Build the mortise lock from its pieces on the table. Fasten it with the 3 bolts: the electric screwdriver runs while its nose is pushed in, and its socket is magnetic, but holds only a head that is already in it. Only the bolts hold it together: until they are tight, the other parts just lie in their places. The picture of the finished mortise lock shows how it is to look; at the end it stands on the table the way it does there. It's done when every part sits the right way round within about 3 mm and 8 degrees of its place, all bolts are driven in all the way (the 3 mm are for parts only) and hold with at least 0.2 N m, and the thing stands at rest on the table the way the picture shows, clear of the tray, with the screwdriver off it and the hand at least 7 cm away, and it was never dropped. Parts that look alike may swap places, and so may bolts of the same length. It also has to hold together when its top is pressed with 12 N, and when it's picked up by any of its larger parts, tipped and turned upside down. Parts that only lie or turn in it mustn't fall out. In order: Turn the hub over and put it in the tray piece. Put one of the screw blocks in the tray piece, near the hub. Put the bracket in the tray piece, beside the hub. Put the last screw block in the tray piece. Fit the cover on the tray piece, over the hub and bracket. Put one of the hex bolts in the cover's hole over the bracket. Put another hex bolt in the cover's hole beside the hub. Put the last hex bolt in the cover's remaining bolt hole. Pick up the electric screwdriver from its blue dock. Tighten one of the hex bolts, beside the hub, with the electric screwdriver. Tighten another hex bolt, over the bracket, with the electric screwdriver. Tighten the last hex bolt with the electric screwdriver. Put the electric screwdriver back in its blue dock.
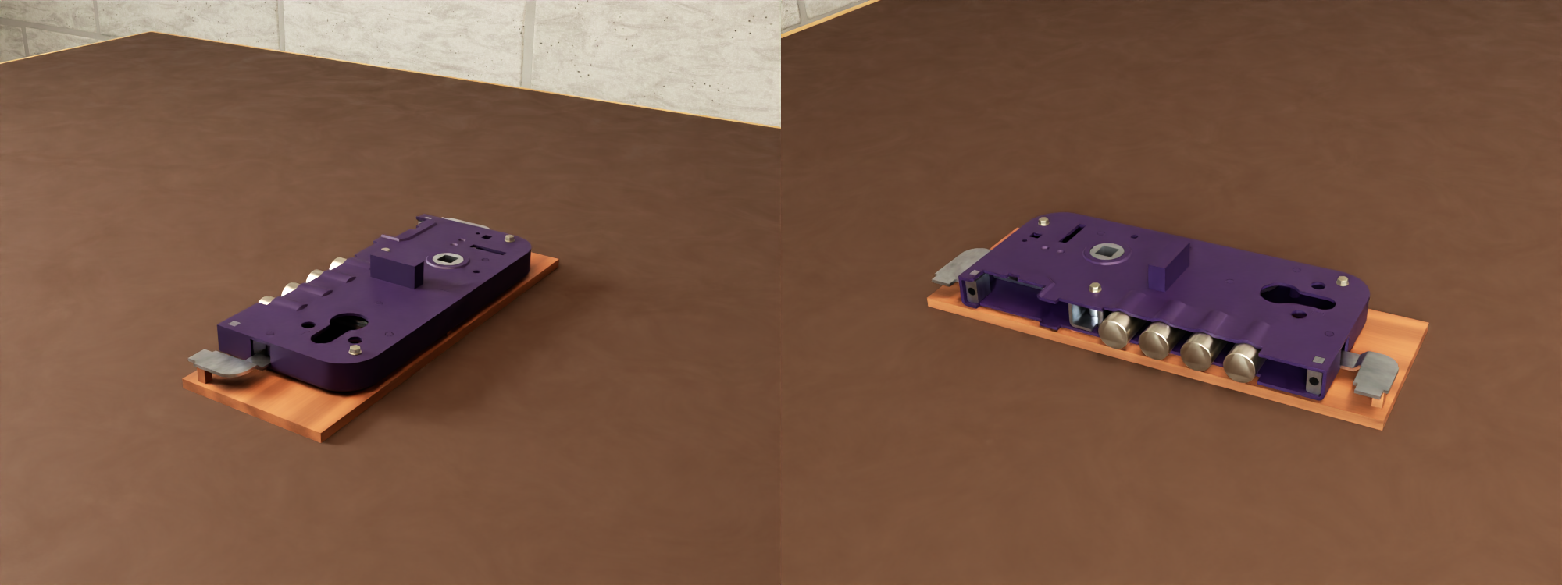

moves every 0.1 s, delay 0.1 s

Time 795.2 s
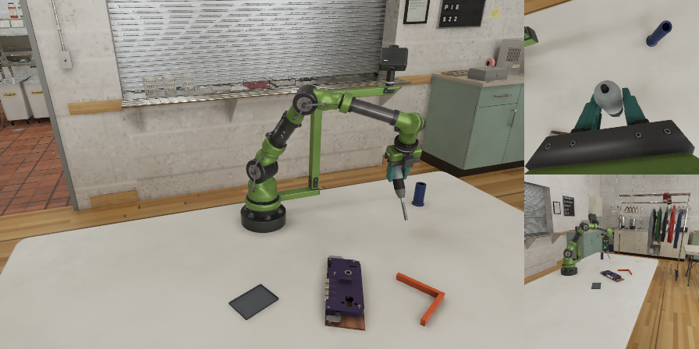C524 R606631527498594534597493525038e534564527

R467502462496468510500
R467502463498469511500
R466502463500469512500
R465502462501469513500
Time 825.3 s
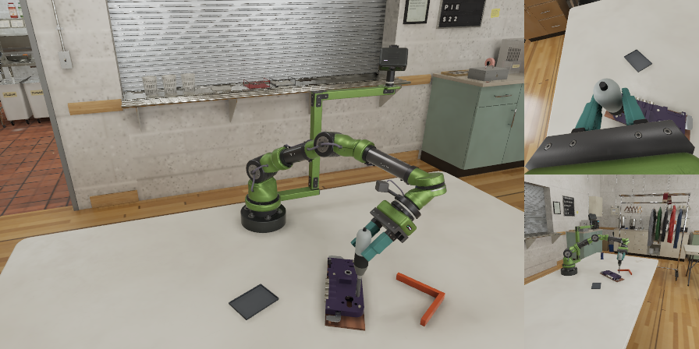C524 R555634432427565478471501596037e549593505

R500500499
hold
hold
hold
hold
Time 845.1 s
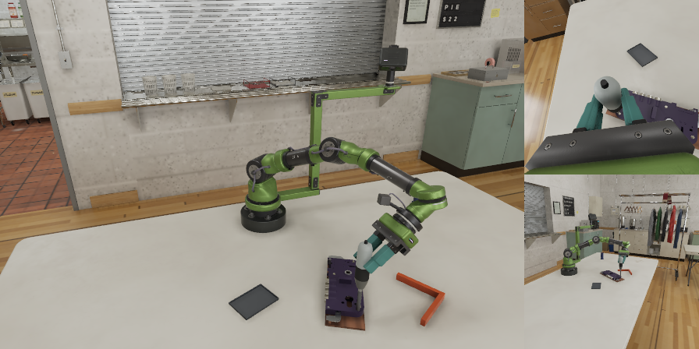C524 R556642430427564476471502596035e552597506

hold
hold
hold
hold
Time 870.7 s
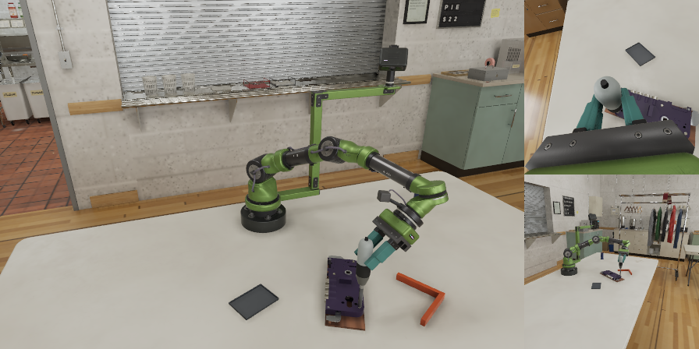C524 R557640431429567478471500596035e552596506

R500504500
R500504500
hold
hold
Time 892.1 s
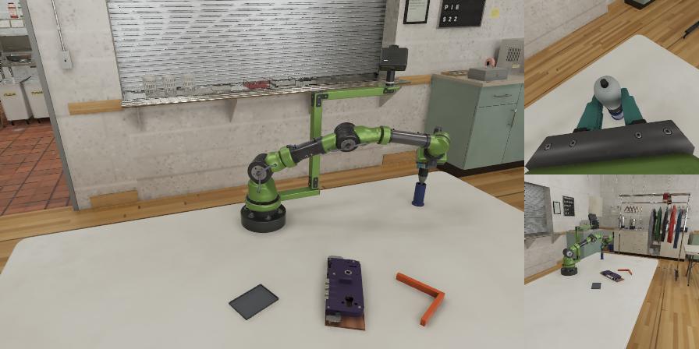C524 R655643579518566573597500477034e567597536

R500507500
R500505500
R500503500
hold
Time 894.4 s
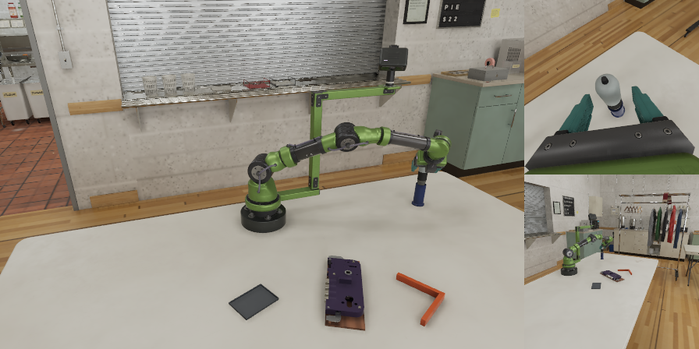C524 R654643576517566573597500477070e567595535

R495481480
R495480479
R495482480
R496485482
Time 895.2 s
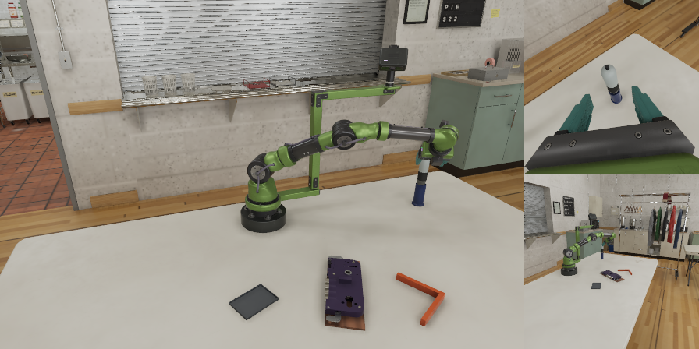C524 R651631563517566573597500477070e564592531

hold
hold
hold
hold
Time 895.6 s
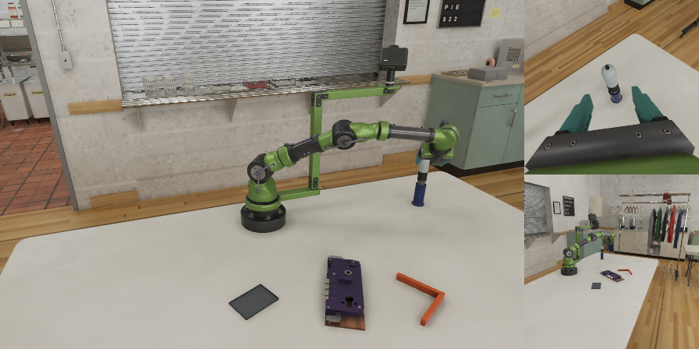C524 R651631563517566573597500477070e564592531

hold
hold
hold
hold
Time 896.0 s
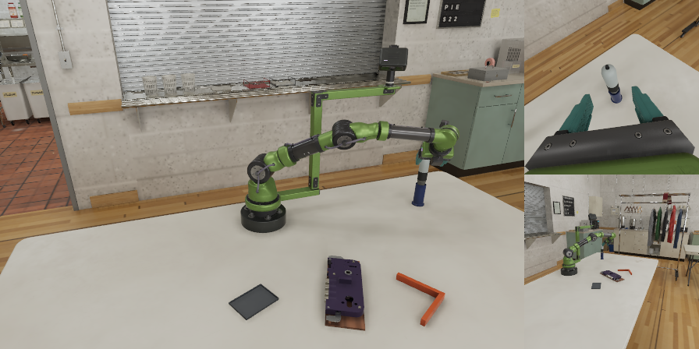C524 R651631563517566573597500477070e564592531

done
